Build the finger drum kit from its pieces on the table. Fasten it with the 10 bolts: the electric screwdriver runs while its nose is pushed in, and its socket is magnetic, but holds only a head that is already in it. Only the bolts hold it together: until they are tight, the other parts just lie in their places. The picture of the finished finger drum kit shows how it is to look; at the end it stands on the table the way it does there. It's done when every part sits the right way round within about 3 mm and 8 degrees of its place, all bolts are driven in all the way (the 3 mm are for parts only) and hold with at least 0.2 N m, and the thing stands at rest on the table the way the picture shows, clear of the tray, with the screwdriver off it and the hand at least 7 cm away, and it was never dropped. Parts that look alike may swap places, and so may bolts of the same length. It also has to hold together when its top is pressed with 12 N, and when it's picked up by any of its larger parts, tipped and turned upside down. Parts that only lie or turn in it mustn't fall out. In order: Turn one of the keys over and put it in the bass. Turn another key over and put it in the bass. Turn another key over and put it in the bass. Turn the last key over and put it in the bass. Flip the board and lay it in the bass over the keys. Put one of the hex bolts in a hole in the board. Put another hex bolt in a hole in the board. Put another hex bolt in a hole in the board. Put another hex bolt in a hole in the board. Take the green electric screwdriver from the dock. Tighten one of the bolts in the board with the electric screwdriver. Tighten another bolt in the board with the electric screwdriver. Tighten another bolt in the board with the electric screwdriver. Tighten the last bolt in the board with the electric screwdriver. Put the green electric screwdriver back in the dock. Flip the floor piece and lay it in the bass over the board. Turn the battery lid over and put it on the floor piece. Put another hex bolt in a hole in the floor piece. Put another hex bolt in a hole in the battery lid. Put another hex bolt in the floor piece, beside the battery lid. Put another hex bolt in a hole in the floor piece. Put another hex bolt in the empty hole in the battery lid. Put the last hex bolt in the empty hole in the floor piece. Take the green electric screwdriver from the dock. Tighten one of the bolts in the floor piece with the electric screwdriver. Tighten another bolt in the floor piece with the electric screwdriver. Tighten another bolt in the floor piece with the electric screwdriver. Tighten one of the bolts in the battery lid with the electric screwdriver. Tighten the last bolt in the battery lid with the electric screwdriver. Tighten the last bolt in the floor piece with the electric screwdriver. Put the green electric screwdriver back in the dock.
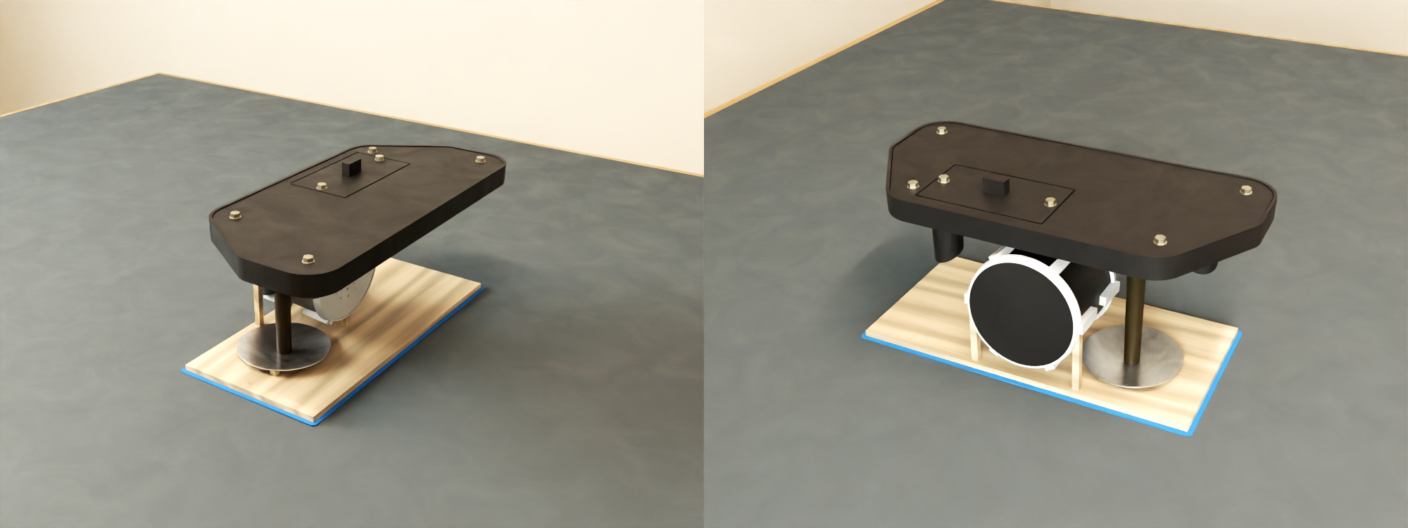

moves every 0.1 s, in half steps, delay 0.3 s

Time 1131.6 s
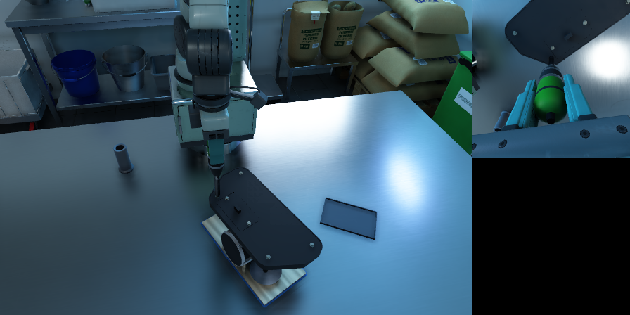C544 R493622374501600501516501401036e489511436

hold
hold
hold
hold
hold
R498498501
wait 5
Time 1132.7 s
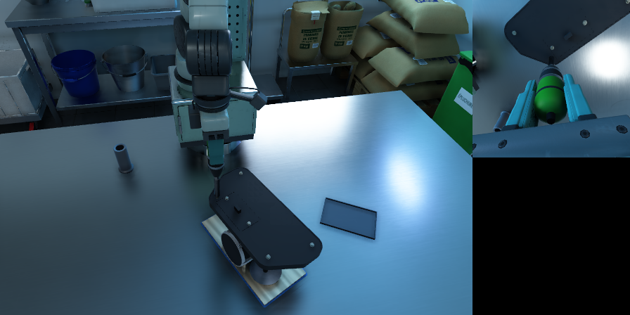C544 R492622374501600501516500401036e489511436

hold
hold
R500500500
hold
R500502500
R500502500
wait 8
R500506500
R500508500
hold
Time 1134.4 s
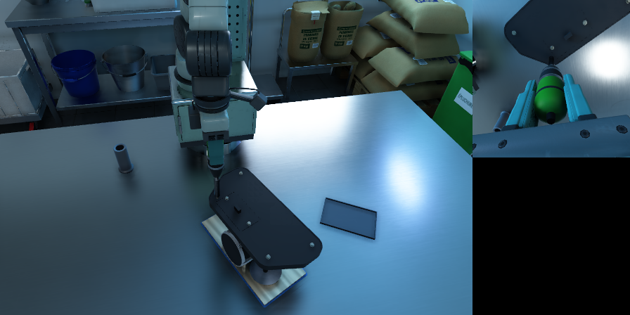C544 R492623374501600501516501401036e489511436

R500506500
hold
R500508500
hold
hold
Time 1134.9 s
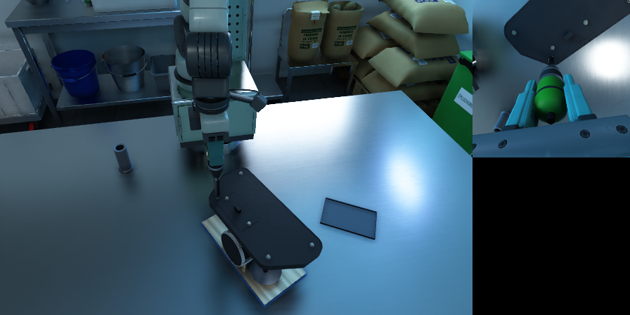C544 R492623373501600501516501401035e489512435

R500506500
hold
R500508500
hold
hold
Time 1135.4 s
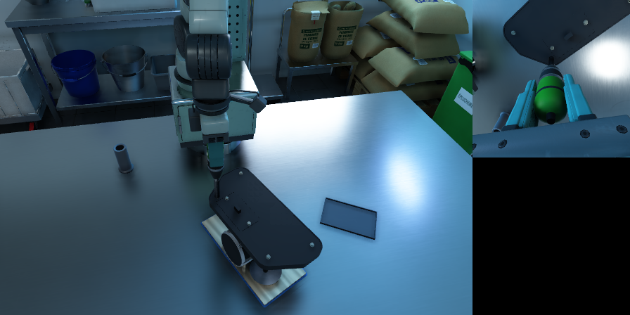C544 R492624374501600501516501401036e489512435

R500506500
R500508500
hold
R500508500
hold
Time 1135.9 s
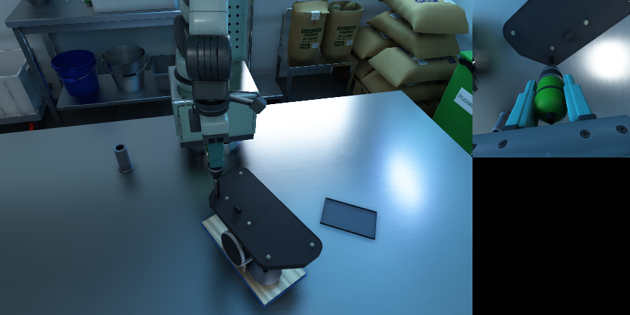C544 R492625374501600501516501401036e490512435

hold
R500508500
hold
hold
hold
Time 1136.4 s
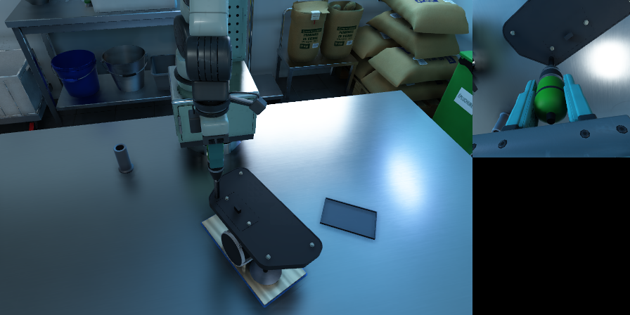C544 R492625373501600501516501401036e490512434

R500508500
hold
hold
R500508500
hold
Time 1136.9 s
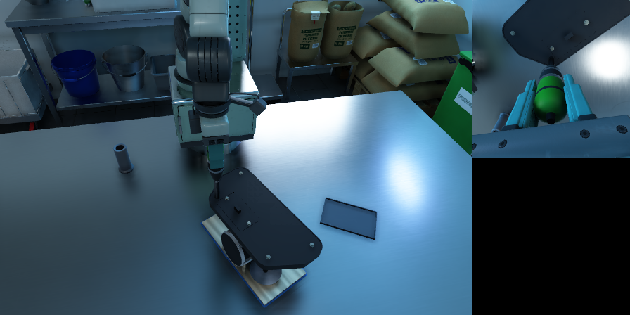C544 R492625373501600501516501401036e490512434

hold
hold
R500508500
hold
hold
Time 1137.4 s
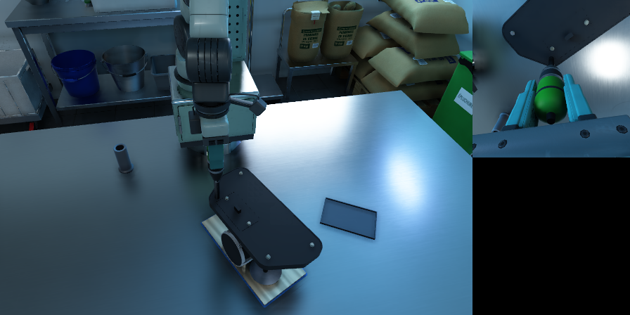C544 R492626373501600501516501401036e490512434

hold
hold
hold
hold
hold
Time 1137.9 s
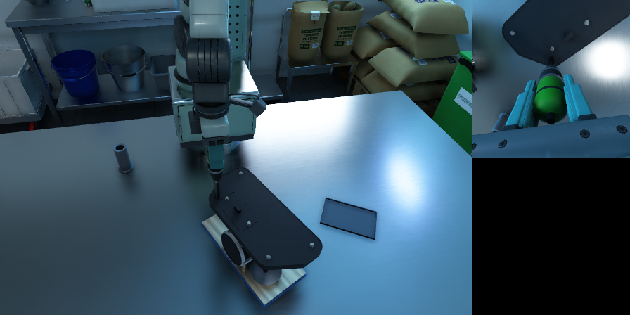C544 R492626374501600501516501401036e490512434

hold
hold
hold
hold
hold
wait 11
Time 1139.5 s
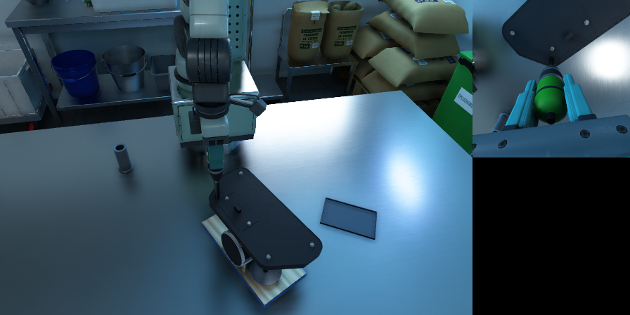C544 R492626373501600501516501401036e490512434

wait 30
R500502500
R501486502
R492472506500504500500
R465474527500516500500
R438480545500526500500
R422494553500532500500
R420504555500534500500
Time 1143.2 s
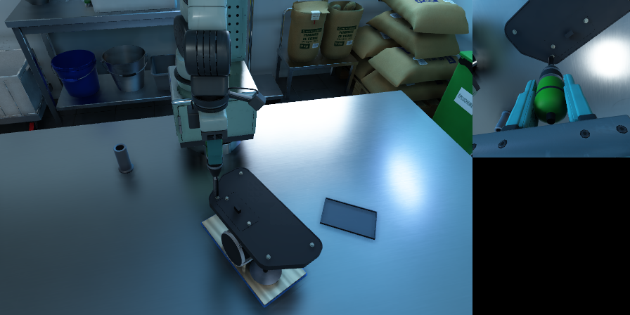C544 R491622375501600501514501401036e489511436

R419506556500536500500
R416504556500536500500
R414504550500534500500
R413504545501534502500
R413506545501536502500
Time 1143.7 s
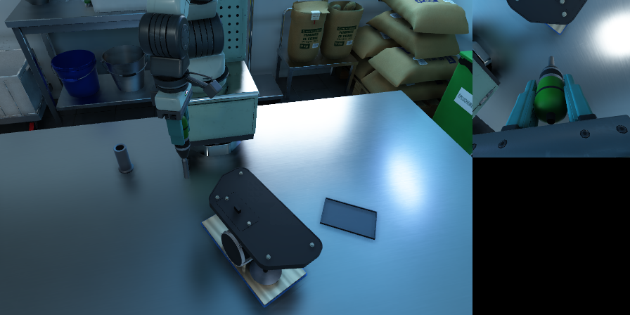C544 R470622389502600500482500402036e481507447

R414506547500536500500
R415506548500534500500
R419508553501534502500
R419508559501534502500
R423506560500534500500
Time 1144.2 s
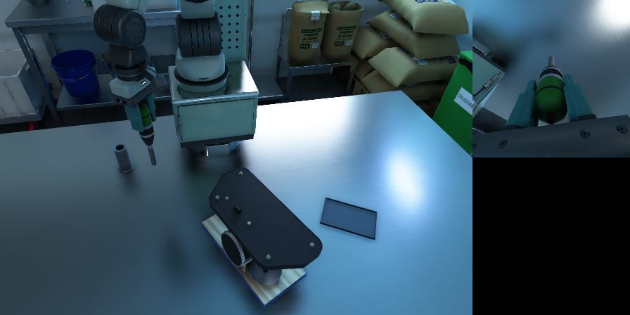C544 R446624403502600499451500413036e475506451

R427504565500534500500
R429504568501534502500
R434506567501532502500
R444508555501528502500
R463510537500518500500
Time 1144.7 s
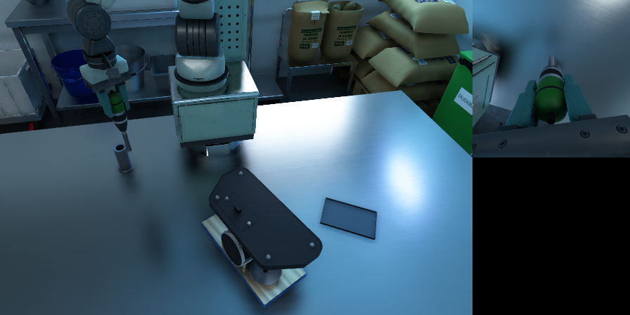C544 R425626419502600499426500433036e470507451

R479512518500510500500
R492508506
hold
hold
hold
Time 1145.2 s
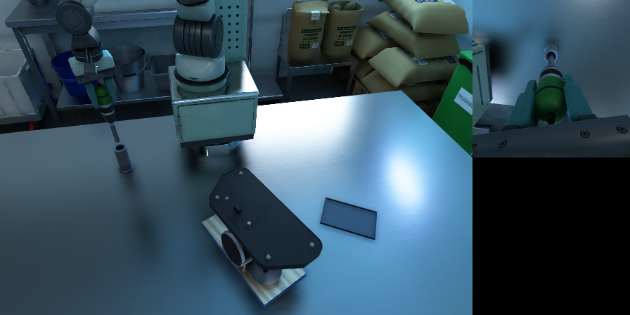C544 R415629430501600499415501448036e465508447

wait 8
R500500500
R500512500
R503528500
R502548499
R499564498
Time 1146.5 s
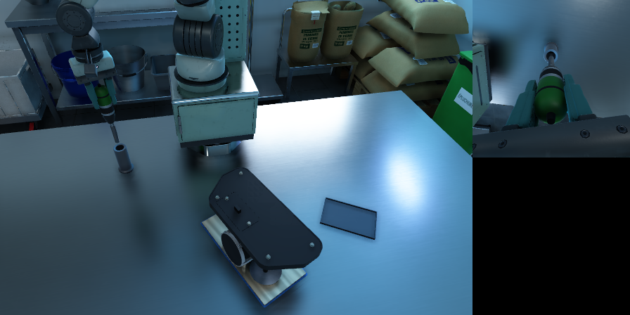C544 R415630430501600499415500448036e465508446

R500564500
R500558500
R498544501
R498534501
R500526500
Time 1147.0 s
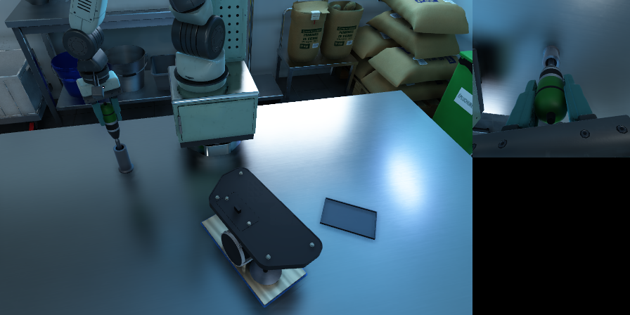C544 R415644429501600499415501448036e455514434

R501522502
R501518502
R500516500
R500514500
R500510500
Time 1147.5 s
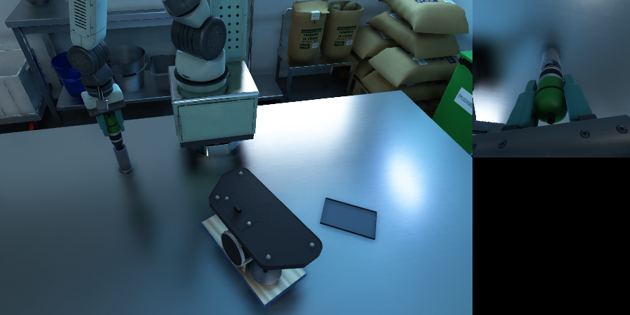C544 R415653430501600499415500448036e446519431

hold
R500500497
R500500497
hold
hold
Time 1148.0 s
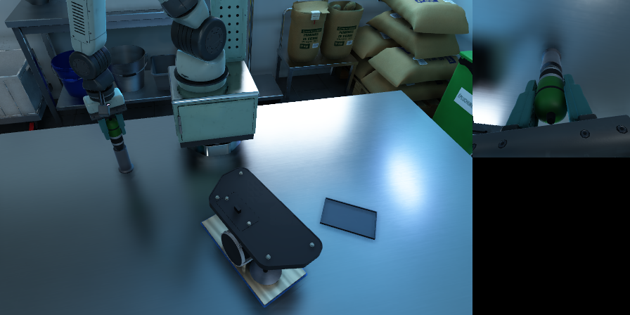C544 R415656430501600500415501448036e442521430

R500498497498500501524
R500500497
hold
R499500498499500498500
R500500500499500498509
R500490500
R500472500500500500512
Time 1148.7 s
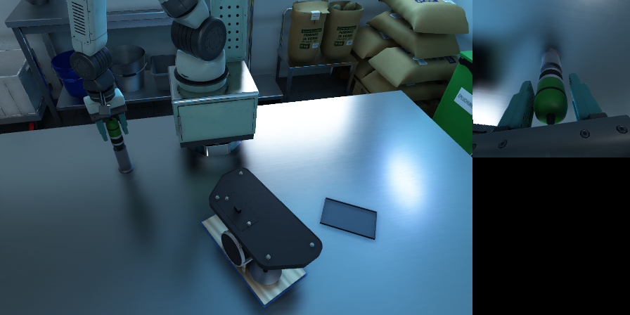C544 R415656430501600499415500448056e442521430

R502446499
R503424500500500500512
R501414502
R500412500500500500504
R500426500
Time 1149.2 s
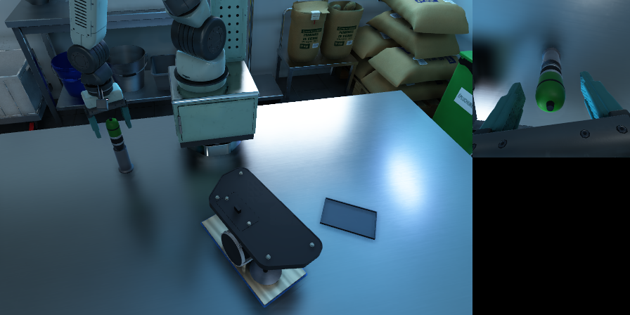C544 R415650430501600499415500448077e449517431

R500448500
R500470500
hold
hold
hold
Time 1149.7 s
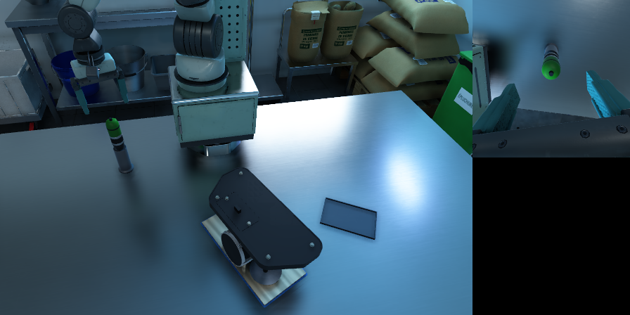C544 R415630430501600498415500448094e465508445

hold
hold
hold
hold
hold
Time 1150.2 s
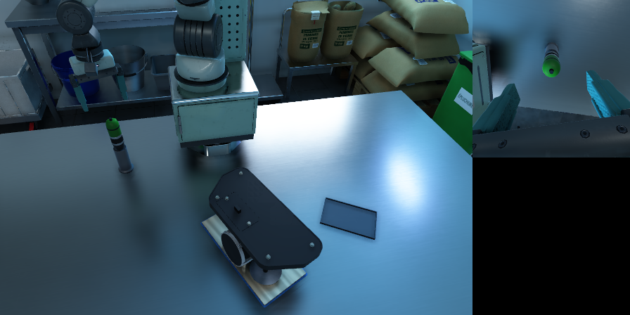C544 R415628430501600499415500448094e466508447

hold
hold
hold
hold
hold
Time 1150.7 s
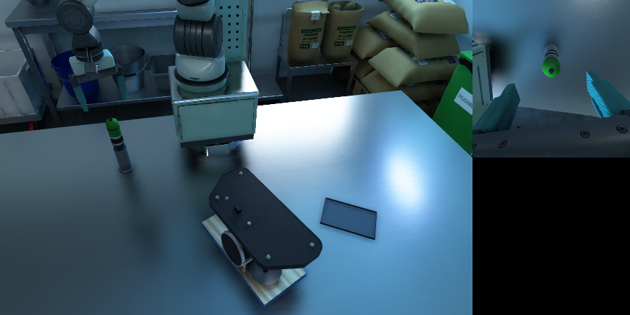C544 R415628430501600499415500448094e466508447

done
